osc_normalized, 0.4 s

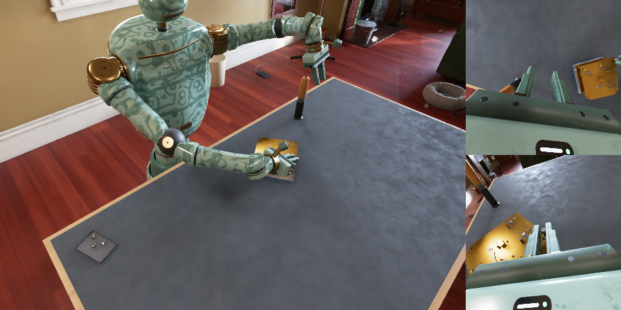R 596 176 122, 8 93 -37, 100 -8 0, 11. L 484 438 309, 30 14 -94, 10 -99 -12, 33. Base. Camera 1026 -527 866, -54 50 -68, 68 74 0

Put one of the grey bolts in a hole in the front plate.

[-0.028, -0.002, -0.050, 0.005, -0.006, 0.001, 1.00, 0.000, 0.000, 0.000, 0.000, 0.000, 0.000, 0.41, 0.000, 0.000, 0.000]
